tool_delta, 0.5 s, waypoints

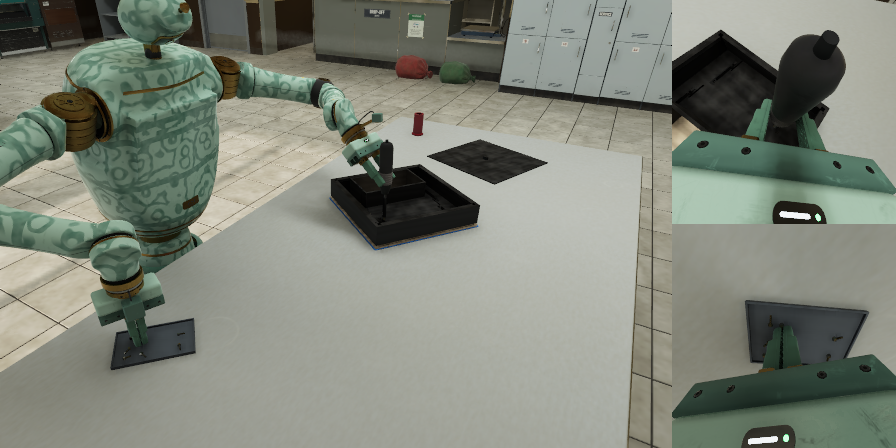R -375 632 661, 0 100 0, 82 0 57, 2. L 128 503 1110, 57 66 -48, -65 1 -76, 35. Base. Camera 1407, 0 50 87, 100 0 0

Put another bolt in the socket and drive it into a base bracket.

R500500501500501501498 L499500500501500499491 B500500500
